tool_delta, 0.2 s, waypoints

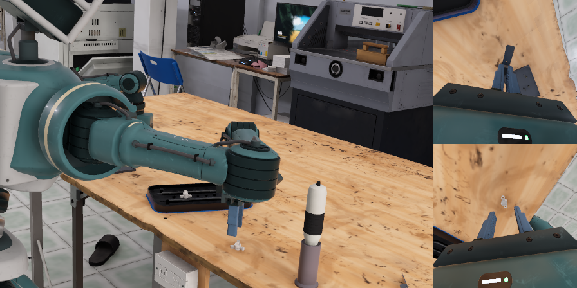R 76 538 1194, 0 100 1, -26 1 -97, 40. L -213 517 1610, 0 100 -1, -99 0 12, 7. Base. Camera 592, 2 28 96, 100 -6 0

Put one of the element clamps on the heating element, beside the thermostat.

R500500500 L534461500500500486493 B500500500
